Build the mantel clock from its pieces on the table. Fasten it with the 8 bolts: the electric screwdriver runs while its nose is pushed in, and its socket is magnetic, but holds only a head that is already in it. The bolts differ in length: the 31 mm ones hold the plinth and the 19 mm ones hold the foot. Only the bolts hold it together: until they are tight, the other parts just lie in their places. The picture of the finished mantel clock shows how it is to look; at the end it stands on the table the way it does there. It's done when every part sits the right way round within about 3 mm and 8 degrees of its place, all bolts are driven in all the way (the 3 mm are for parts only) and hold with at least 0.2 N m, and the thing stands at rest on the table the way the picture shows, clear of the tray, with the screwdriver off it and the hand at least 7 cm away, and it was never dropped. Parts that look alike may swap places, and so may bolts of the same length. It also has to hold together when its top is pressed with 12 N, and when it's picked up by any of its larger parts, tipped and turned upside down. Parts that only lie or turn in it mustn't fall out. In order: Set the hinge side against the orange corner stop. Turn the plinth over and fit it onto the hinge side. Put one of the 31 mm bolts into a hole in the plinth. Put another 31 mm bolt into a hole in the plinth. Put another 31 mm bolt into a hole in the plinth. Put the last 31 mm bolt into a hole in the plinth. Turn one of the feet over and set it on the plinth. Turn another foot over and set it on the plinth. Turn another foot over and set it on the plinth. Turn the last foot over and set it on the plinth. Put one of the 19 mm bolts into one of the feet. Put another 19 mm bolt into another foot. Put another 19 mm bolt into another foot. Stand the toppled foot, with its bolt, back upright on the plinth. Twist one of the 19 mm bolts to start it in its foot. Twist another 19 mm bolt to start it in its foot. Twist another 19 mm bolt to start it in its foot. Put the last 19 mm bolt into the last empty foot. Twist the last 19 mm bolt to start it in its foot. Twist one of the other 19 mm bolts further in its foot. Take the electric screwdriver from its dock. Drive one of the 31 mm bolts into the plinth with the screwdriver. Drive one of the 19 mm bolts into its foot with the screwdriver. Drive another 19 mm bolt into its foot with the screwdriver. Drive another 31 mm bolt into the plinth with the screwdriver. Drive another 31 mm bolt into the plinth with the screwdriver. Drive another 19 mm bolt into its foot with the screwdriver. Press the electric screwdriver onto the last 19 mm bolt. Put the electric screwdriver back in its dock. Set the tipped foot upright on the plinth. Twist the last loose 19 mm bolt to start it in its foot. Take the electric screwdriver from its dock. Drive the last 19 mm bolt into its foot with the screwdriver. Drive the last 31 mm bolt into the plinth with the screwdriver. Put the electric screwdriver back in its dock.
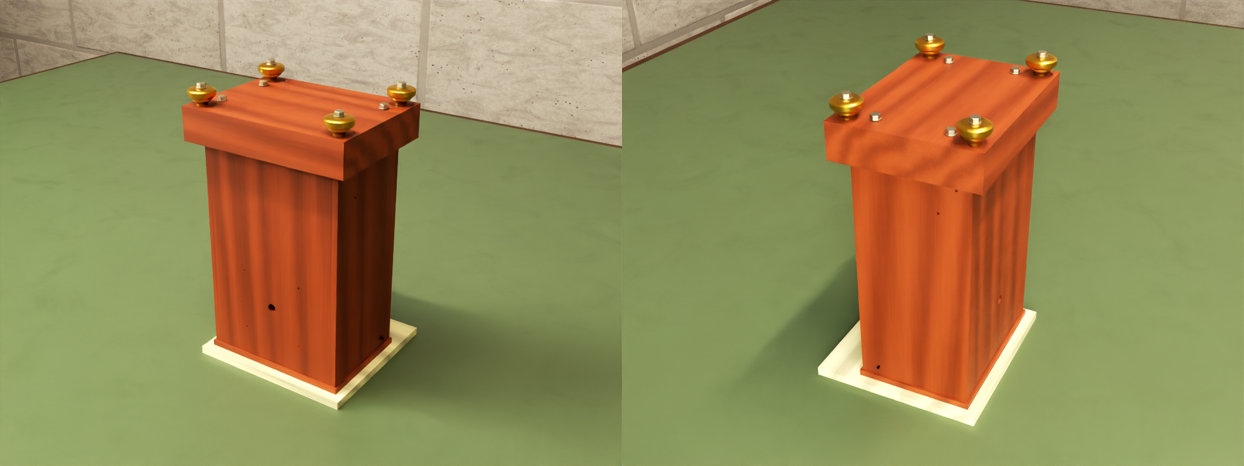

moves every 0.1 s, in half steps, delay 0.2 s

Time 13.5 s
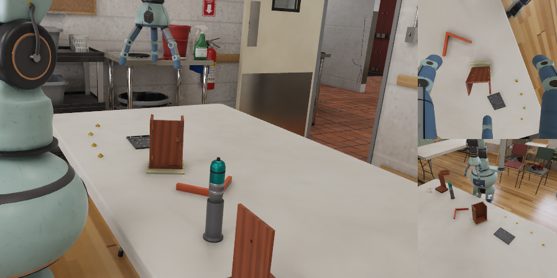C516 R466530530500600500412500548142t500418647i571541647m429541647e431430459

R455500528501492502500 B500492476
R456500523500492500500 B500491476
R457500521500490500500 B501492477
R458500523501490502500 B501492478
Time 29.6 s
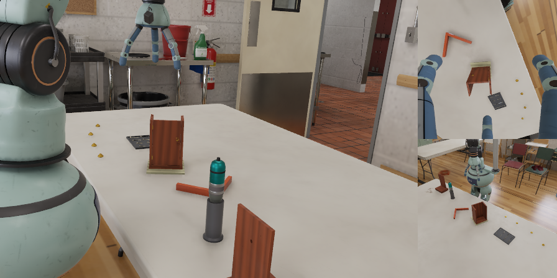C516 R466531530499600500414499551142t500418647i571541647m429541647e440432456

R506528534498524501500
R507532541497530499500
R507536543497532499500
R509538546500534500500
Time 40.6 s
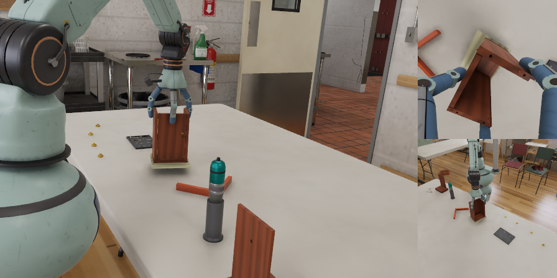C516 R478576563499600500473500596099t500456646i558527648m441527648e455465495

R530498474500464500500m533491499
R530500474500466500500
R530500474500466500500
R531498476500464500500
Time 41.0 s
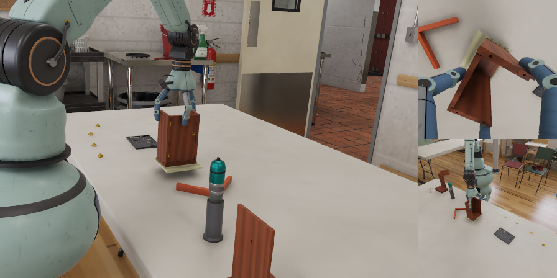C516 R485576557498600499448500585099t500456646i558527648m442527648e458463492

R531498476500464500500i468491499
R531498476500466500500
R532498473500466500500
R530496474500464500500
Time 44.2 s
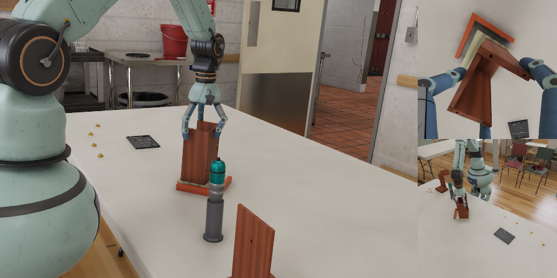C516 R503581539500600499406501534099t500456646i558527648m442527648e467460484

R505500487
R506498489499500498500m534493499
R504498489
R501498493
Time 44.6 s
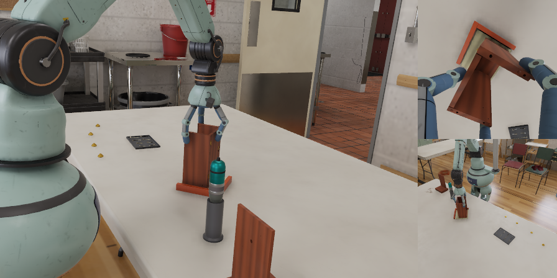C516 R504582535502600499406502534099t500456646i558527648m442527648e468459483

hold
Ri467493499
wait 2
Rm534492499
hold
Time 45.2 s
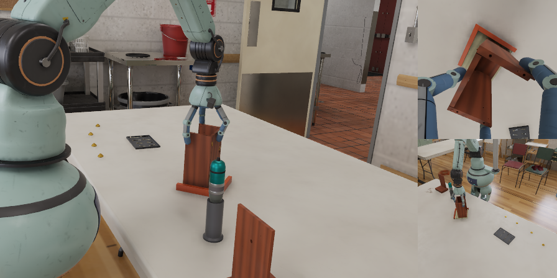C516 R504582534503600499406503533099t500456646i558527648m442528648e468459482

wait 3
R499500498
R500502500t500505500
R500504500
R500504500
R502504499t500505499
hold
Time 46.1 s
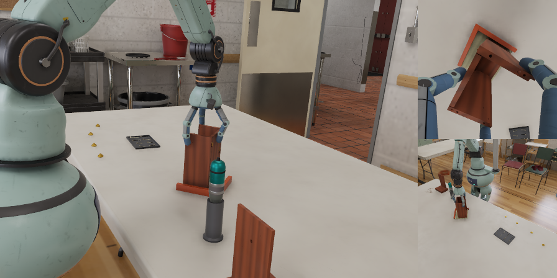C516 R504583534503600499406503533099t500456647i558528648m442528648e468459483

Ri467492499
R501504497i471489499m529488499
Rt500502500i487496501m514496501
Rt500499500i501500500m500501500
R502504499t500497500i502502500m498502500
Rt500495500i504502501m497502501
Rt500484500i507506500m495505501
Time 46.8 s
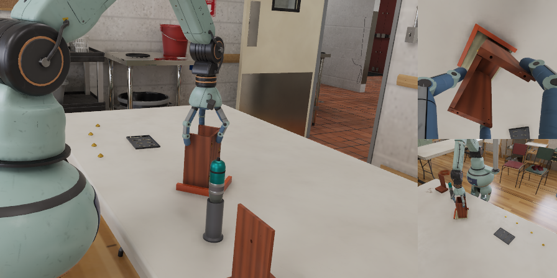C516 R504583534502600499406503533102t500456647i559529647m439529647e468460483

Rt500482500i505506499m495507500
Ri499504499m499505499
Ri495500499m504501499
Ri493498499m507498499
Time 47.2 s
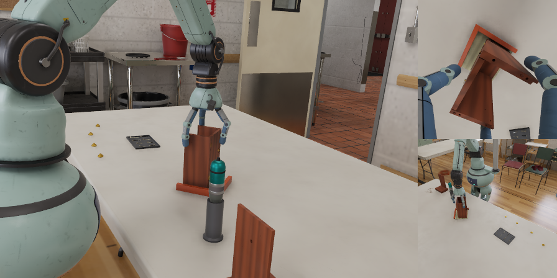C516 R504583534503600499406503533123t500440647i565534647m434536648e468460483

Ri493497500m507497500
Rm507497500
Ri496499500m508496500
Rm508496500
Ri495499500m509496500
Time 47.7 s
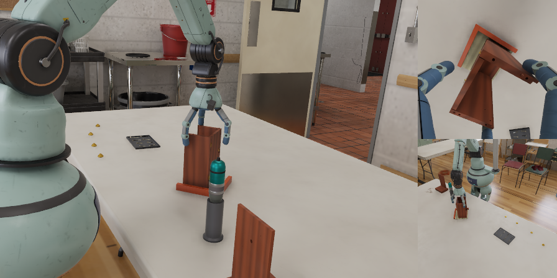C516 R504583534503600499406503533118t500436647i559533646m439534646e468460483

Ri494499501
Ri493499501m510496501
Ri492499501m510496501
Rt500496500i495501501m507498502
Rt500490500i501505502m502502503
Ri502506502m501503503
Ri502505501m500502502
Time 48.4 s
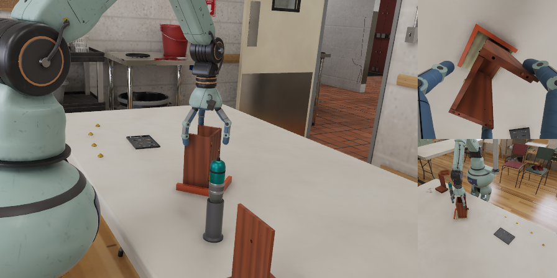C516 R504583534503600499406503533119t500434647i560533646m440534646e468460483

Ri502502500m501502501
Rt500499500i502499499m500501501
Rt500499500i503499499m499502500
Rt500493500i509503499m492505500
Rt500492500m491506499
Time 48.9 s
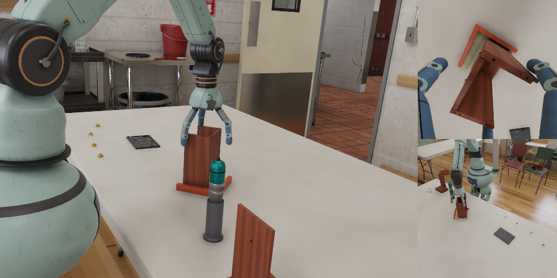C516 R504583534503600499406503534130t500426647i563538647m438537648e468460483

hold
Rm498500499
hold
hold
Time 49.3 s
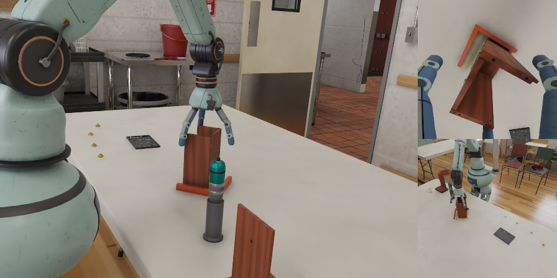C516 R504583534503600499406503533142t500418647i571541646m429541647e468460483

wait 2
R500490500
R500476500
R500460500
R500452500
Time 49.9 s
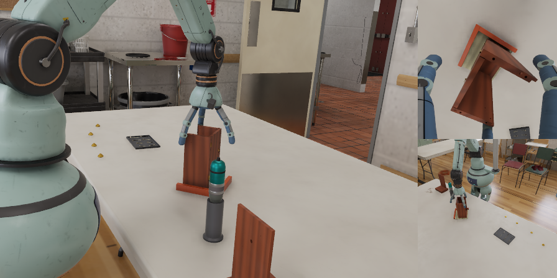C516 R504581534503600499406503534142t500418647i571541646m429541647e468459482

R500452500
R499458498
R499472498
R500490500
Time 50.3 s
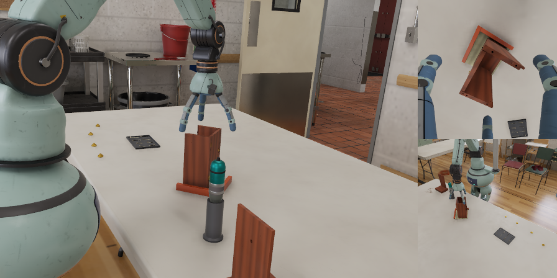C516 R504571534503600499406503534142t500418647i571541646m429541647e465453478

hold
hold
hold
hold
hold
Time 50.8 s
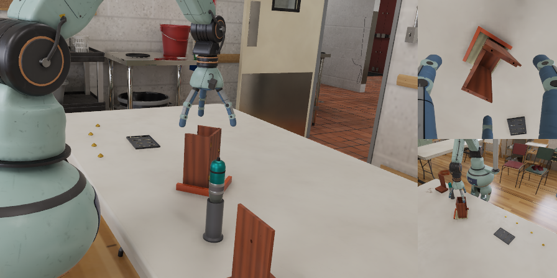C516 R504569534503600499406503533142t500418647i571541646m429541647e465453478

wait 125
R503496497
R506484489499504503500
R515478474496512506500t500503501i498499501m502499501
R528490453492520508500t500509503i488493504m511493504
R537504438491528510500t500516504i479488506m520488506
R540512431492532512500t500522504i470483505m530483505
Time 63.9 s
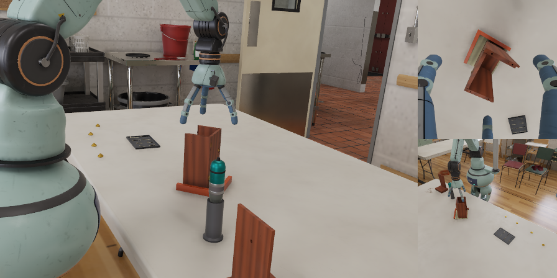C516 R507566530500600497408501539142t500419647i570541647m430541647e466452475

R541512428492532512500t500515503i479488503m521488503
R543510427492534512500t500514500i481489499m520489499
R545508428492534512500t500506499i493496498m507496498
R545508428492534512500t500511497i489494496m511494496
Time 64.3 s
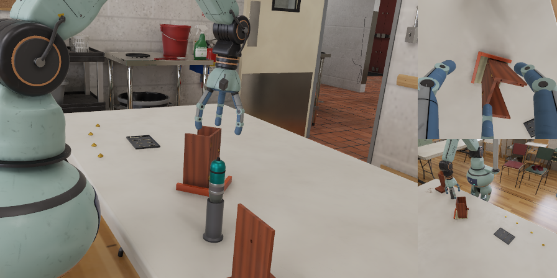C516 R515568514489599492420496560090t500440652i543525653m457525653e474453470

R543508429492534512500i492495496m508495496
R546510430492534512500t500501498i502501498m498501498
R548510429494534511500t500497498i511506498m490506498
R544508426496534511500t500489497i520511498m480511498
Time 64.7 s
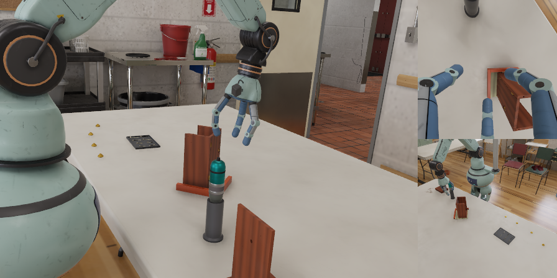C516 R525570498478597492439493579064t500452649i531518648m469518649e483457463

R543508423496534511500t500498498i510506498m490506498
R544508426496534511500t500498499i507504499m493504499
R544510426498534510500i498499500m502499500
R544510426498534510500t500506500i490494499m509494499
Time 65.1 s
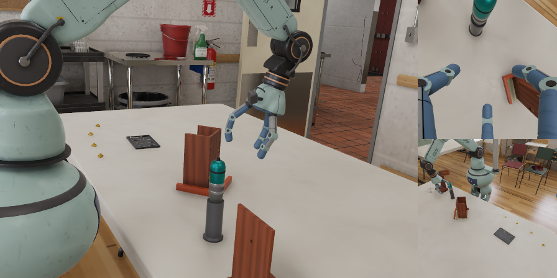C516 R534572482467594496463491593092t500445647i546527647m454527647e492461455

R544510425498534510500t500513499i483490498m517490498
R545510422499534509500t500521497i475485494m525485494
R546510419502534510500t500521496i477487494m523487494
R545510417501534508500t500499501i506504502m494503502
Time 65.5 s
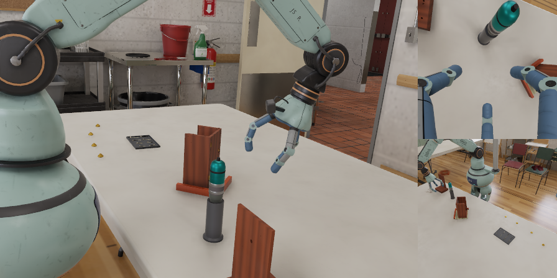C516 R544574466460592504490491599069t500454646i535520645m465520646e501467444

R544512416501536508500t500497502i510506504m490506504
R546512410503536507500
R543512407505534507500i499499501m501500501
R535514404504534509500t500507499i489494498m511494498
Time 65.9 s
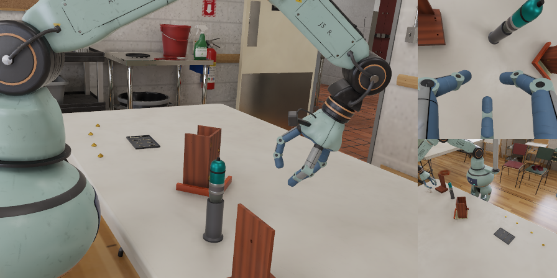C516 R554576447457588518518489598058t500461646i531518646m469518646e508476430

R522516405505534511500t500512497i482489494m519489494
R505518411506532513500t500519494i475486489m525485489
R490520415504532515500t500499501i505503502m495503502
R478522418506530519500
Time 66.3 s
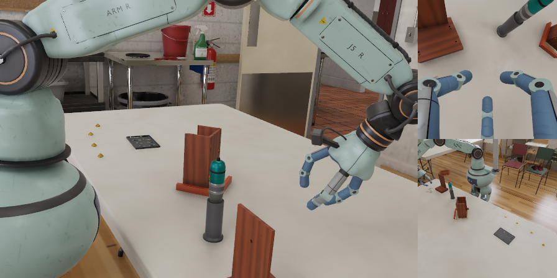C516 R560579427457584532543488590034t500470644i520511643m480511643e512485415

R469522424509528520500
R466524425509530520500
R462524427509530520500
R459524424511528519500
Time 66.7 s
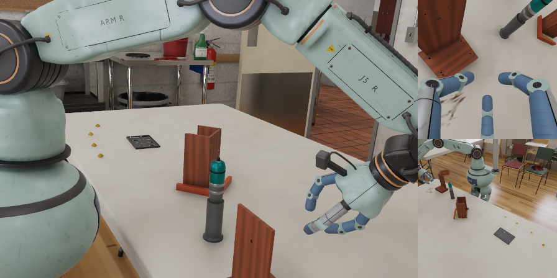C516 R555583410454575547564491576047t500467646i527516646m473515646e512493400

R459522424511528519500
R462522427512528517500
R463522435510526513500
R463524450509522511500
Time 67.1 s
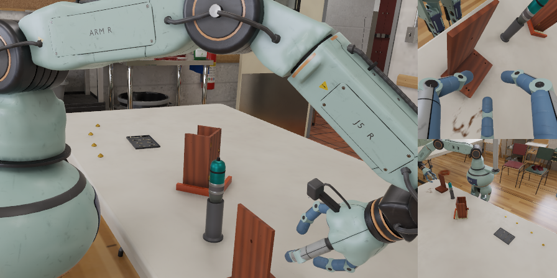C516 R546588394456564563580496559050t500467646i528516646m472516647e508501385

R468524470506514508500
R475522498502508506500
R485518515
R493508514
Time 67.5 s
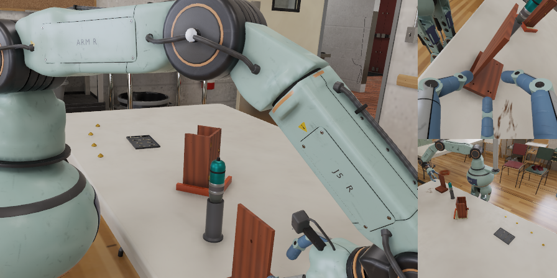C516 R538593385462557573588499547050t500467646i528516646m472516647e505504378

hold
hold
hold
hold
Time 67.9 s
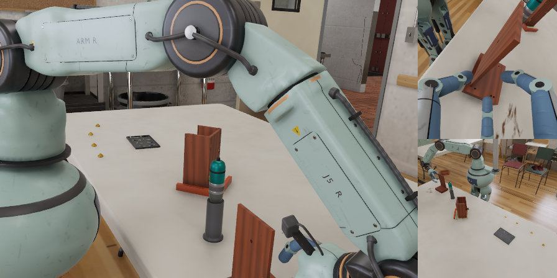C516 R537595387462557573588500547050t500467646i528516646m472516647e505504378

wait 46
R498504501
R489514505
R478524509
R475530517
R478528525
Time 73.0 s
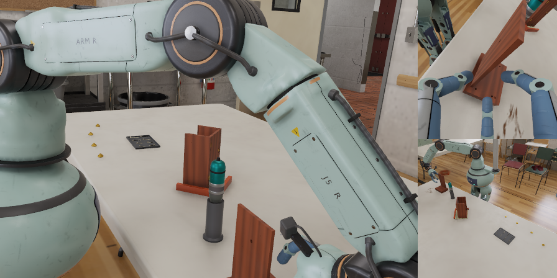C516 R535597388462557573588500547050t500467646i528516646m472516647e505504378

R485522526
R489516520
R494508511
R499502503
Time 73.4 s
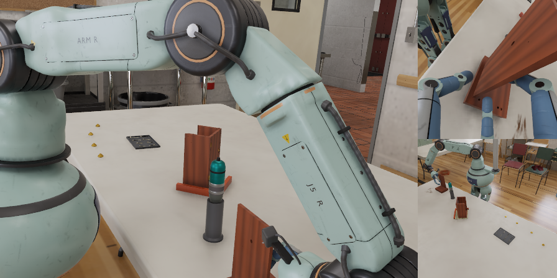C516 R531602393462557573588500547050t500467646i528516646m472516647e506503380

R500500500
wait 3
Rt500502500i498499500m502499500
Rt500504500i496498500m505497500
hold
Rt500504500i496498500m505497500
Rt500504500i496497500m505497500
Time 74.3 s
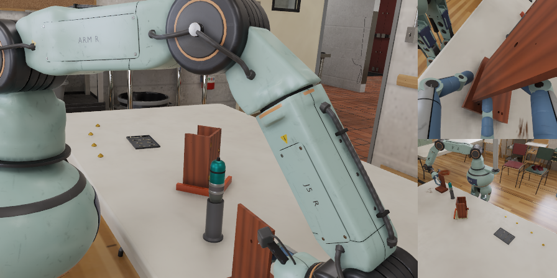C516 R531603394462557573588500547044t500469646i526515646m474515647e506503380

Rt500504500i496497500m505497500
Rt500504500i496497500m505497500
Rt500504500i496498500m505497500
Rt500504500i496498500m505497500
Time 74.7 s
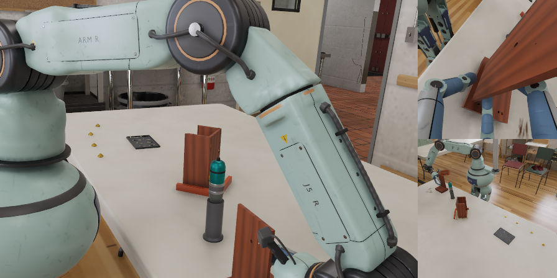C516 R531603394462557573588500547033t500474646i522512646m480512647e506503380

Rt500504500i496498500m505497500
Rt500504500i496498500m505497500
Rt500504500i496498500m505497499
Rt500504500i496498500m505497499
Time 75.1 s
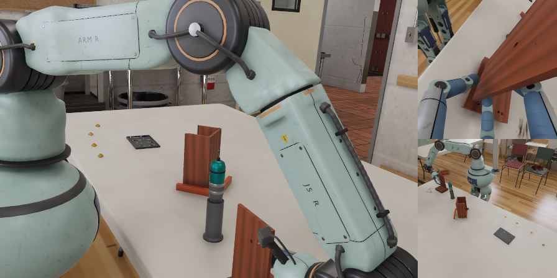C516 R531603394462557573588500547023t500479646i517510647m485508647e506503380

Rt500504501i496497500m505497500
Rt500504500i496497500
Rt500505500i496497500m500499500
Rt500505500i495498500m499500499
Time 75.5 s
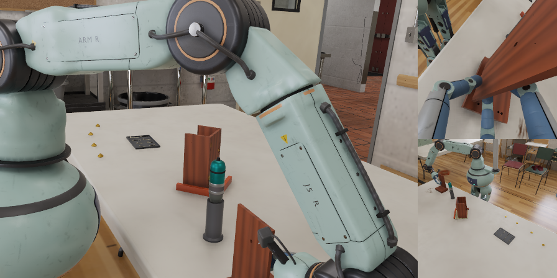C516 R531603394462557573588500547013t500483647i513507647m490506647e506503380

Rt500503500i495498500
Rt500499500i495497500
Ri495496499
Rt500509496i491493494m509495495
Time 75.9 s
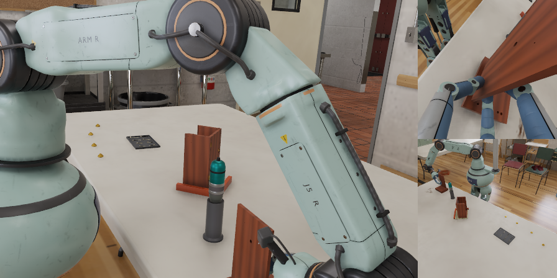C516 R531603394462557573588500547008t500487647i509506647m490506647e506503380

Rt500520489i479487483m521488485
Rt500529482i471482471m530482474
Rt500528481i470481470m529482473
Rt500527482i471481471m528483474
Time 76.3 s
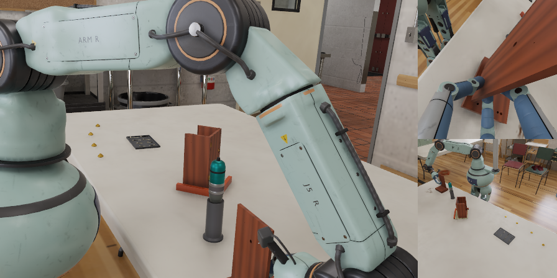C516 R531603394462557573588500547002t500488646i504504646m493505644e506503380

Rm528483475
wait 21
R500498500
R500484500
R500464500
R503448507493498505500
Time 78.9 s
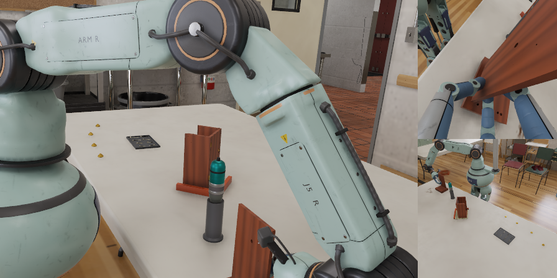C516 R531602394462557573588500547000t500489646i504504645m494504644e506502380

R508440518487494510500
R513450529478492516500
R516464537473492518500
R516472541470492517500
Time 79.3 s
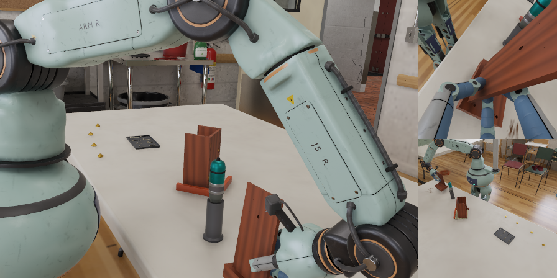C516 R532591397455561565586511549000t500489646i504505645m494504644e506491387

R515476539470494515500
R516476541467494514500
R514476542467494514500
R515478544467496510500
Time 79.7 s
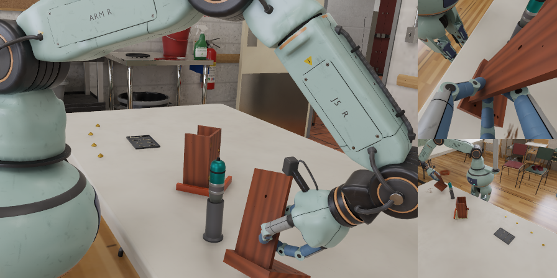C516 R535585406444569547581534548000t500489646i504505645m494504644e509485399

R516478543466496508500
R516476543464496507500
R515476544464498502500
R515476544465498500500
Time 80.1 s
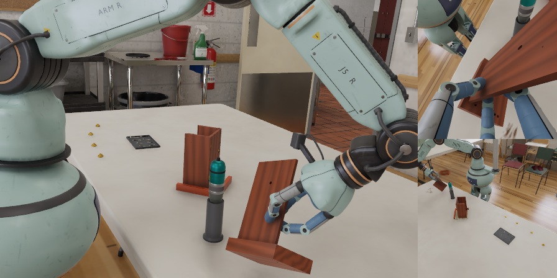C516 R538581414438574525577551539000t500489646i504505645m494504644e510481412

R514480542462498499500
R514482542463500496500
R515484544465502494500
R515490544465502494500
